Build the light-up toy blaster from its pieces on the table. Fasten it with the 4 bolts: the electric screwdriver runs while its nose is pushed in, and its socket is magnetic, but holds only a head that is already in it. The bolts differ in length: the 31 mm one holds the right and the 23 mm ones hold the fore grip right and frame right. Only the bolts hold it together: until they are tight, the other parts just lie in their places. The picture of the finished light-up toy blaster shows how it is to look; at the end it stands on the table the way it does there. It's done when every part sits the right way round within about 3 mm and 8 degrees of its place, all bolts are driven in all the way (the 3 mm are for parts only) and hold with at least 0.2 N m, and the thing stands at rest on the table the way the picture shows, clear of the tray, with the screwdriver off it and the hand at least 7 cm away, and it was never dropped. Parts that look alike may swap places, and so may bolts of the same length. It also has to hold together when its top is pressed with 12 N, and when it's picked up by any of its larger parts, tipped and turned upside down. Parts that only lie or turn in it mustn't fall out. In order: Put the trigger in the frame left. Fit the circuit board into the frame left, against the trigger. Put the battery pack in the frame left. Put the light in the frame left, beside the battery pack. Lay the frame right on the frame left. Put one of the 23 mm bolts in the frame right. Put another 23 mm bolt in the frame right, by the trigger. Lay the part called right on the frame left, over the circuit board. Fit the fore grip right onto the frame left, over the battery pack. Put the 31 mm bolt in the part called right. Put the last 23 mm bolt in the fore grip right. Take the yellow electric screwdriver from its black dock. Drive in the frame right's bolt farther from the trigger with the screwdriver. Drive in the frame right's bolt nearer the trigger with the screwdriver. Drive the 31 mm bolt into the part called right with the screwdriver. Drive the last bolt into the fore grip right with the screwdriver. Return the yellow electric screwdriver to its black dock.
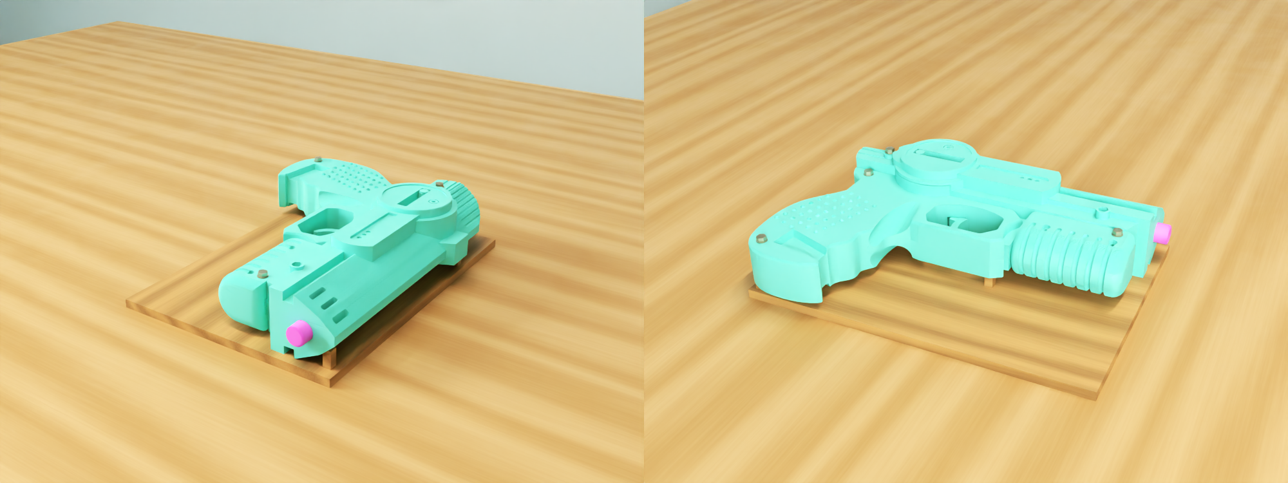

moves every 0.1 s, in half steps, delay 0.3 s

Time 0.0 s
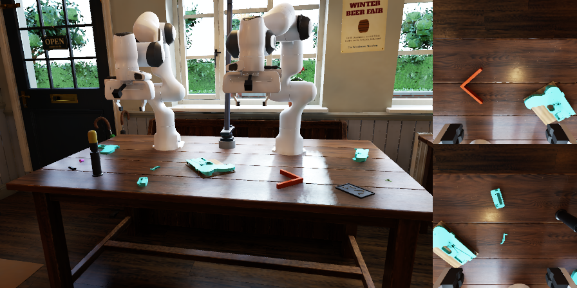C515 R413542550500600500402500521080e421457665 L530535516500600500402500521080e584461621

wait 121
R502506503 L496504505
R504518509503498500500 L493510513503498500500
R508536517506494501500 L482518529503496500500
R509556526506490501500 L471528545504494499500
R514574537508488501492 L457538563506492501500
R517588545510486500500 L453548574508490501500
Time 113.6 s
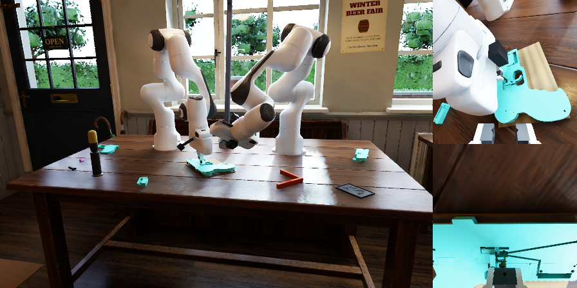C515 R480607586505600503457500590000e442468648 L505581563446554564583546531020e598476596

hold
R502504499
R500504500
hold
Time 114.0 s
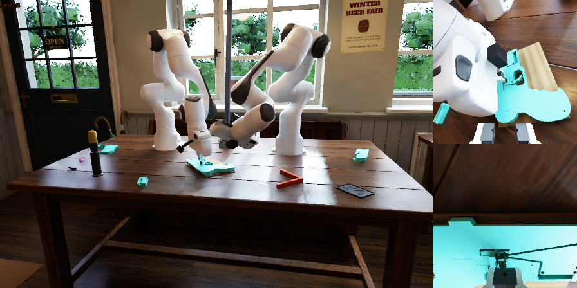C515 R480608586508600504457500590000e442468647 L505581563446554564583546531020e598476596

hold
hold
hold
hold
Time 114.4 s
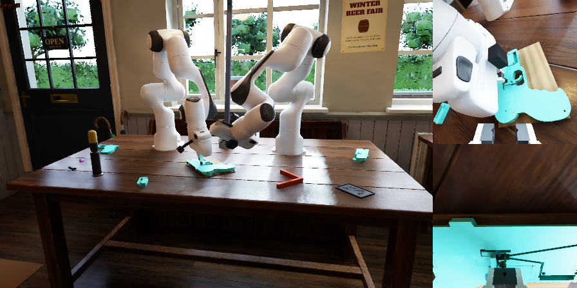C515 R480608586508600504457500590000e442468647 L505581563446554564583546531020e598476596

hold
hold
hold
hold
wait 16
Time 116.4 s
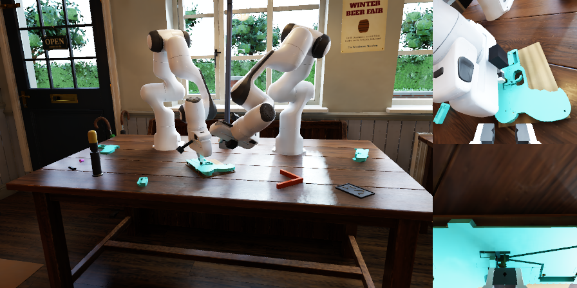C515 R480608586508600504457500590000e442469646 L505581563446554564583546531020e598476596

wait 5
R501500502498500504500
R501500502498500507500
R501502502496500508500
R500504500495500506500
R500506500496500505500
R500508500498500504500
R500510500
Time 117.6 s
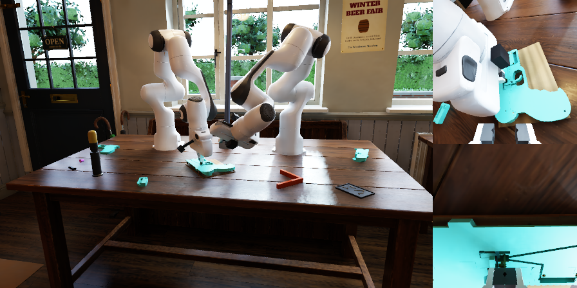C515 R480608586504600502457500590000e444469647 L505581563446554564583546531020e598476596

hold
R500510503
hold
hold
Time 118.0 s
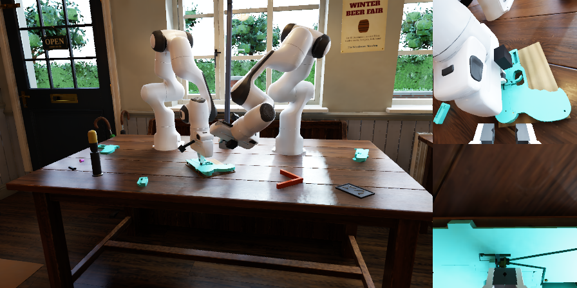C515 R480609586501600500457500590000e445469647 L505581563446554564583546531020e598476596

hold
hold
hold
R500500500500500500514
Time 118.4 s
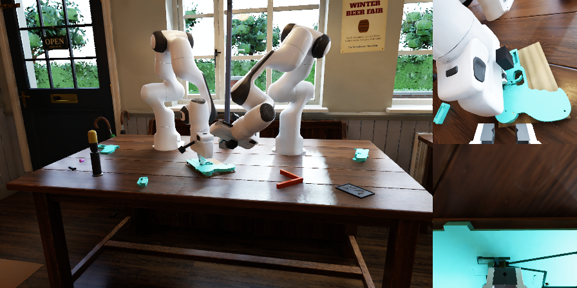C515 R480611586501600500457500590000e446470647 L505581563446554564583546531020e598476596

R500500500500500500509
hold
hold
hold
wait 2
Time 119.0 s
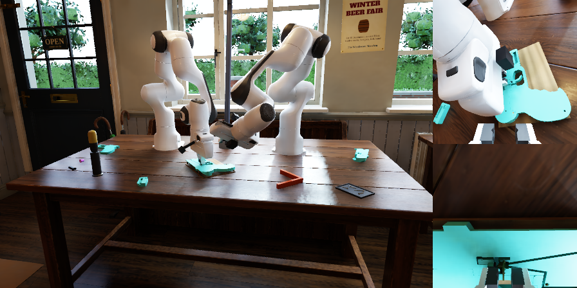C515 R480611586501600500457500590009e446470647 L505581563446554564583546531020e598476596

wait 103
R500498500
R499494498
R499486498
R499478498
R496468501
R491458502500502500500
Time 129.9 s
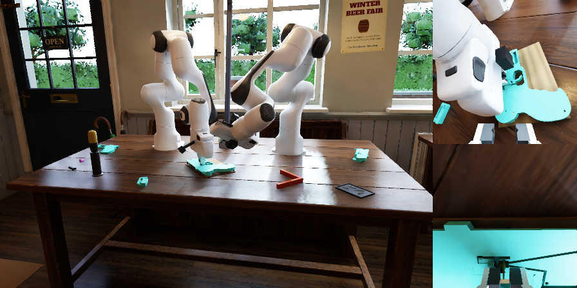C515 R480610586501600500457500590009e446469647 L505581563446554564583546531020e598476596

R477448500500504500500
R460442500502506499500
R440436503500508497500
R428432508499510496500
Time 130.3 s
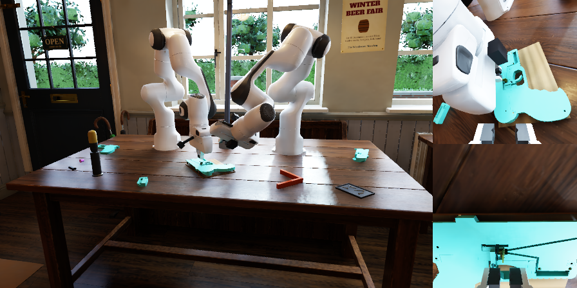C515 R479604586501600500458501591009e443466652 L505581563446554564583547531020e598476596

R418432508499512496500
R412434507500514497500
R408438508500514497500
R408438508500514497500
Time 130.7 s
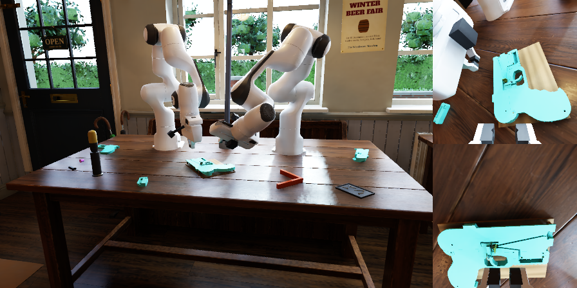C515 R467590587503600499463502593009e434459664 L505581563446554564583547531020e598476596

R405440507500516497500
R400442508500516497503
R396450509500516497500
R394458506499516496519
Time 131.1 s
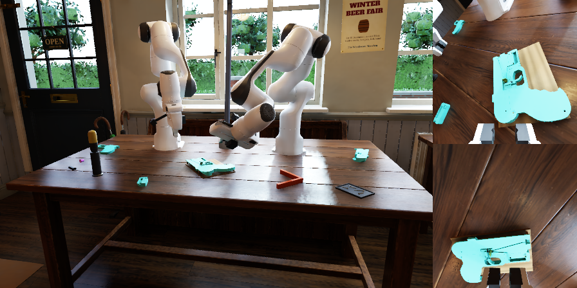C515 R449577589506600498472504596009e423454679 L505581563446554564583547531020e598476596

R392466507501516494500
R392474510502516496524
R392482510500516497500
R389490509500516497517
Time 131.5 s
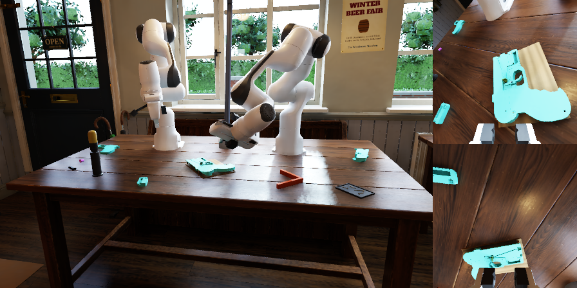C515 R428566590509600496483505598026e417454693 L505581563446554564583547531020e598476596

R387498511501518494500
R386506512501518494500
R387516511500516497500
R392526510500516497500
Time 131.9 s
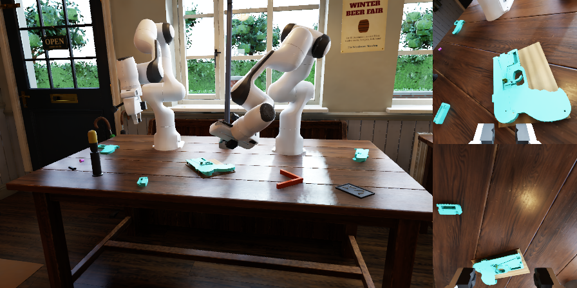C515 R405562592513599495495505600059e415455698 L505581563446554564583547531020e598476596

R394536510502516496500
R394542510502516496500
R398550508500516497500
R400554508500516497500
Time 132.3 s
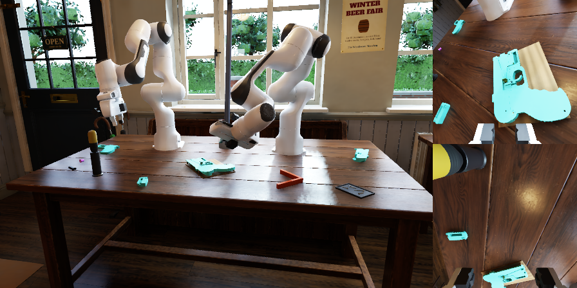C515 R379566595517598494508505600059e412454690 L505581563446554564583546531020e598476596

R403558509502514496500
R404560506502514496500
R408566508500514497500
R410568508500514497500e475548395
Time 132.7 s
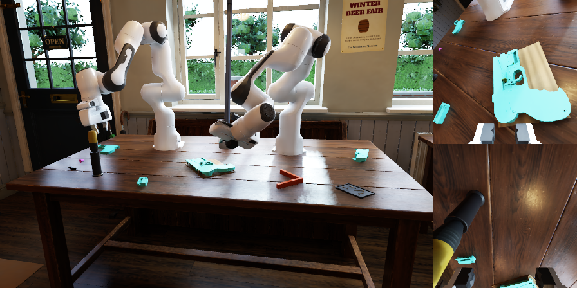C515 R360575597519598493518504598059e410456676 L505581563446554564583546531020e598476596

R413572508502514496500
R415574504502512496500
R425570504500512497500
R440560501500510497500
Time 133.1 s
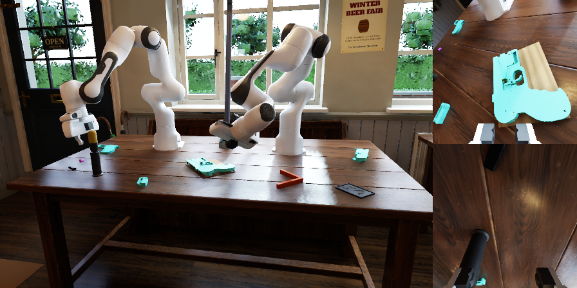C515 R338590599522597491529502596059e403467649 L505581563446554564583546531020e598476596

R456542501499508498500
R471528502
R486512501
hold
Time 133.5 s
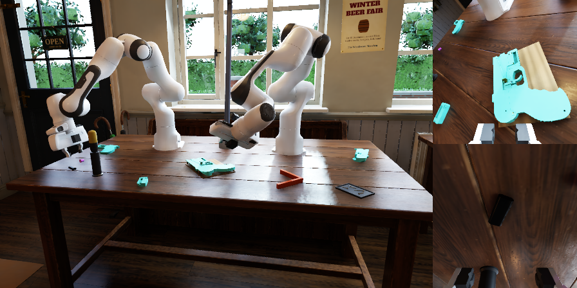C515 R325602599524597491536500593059e396476639 L505581563446554564583546531020e598476596

R500498500500502500500
hold
hold
hold
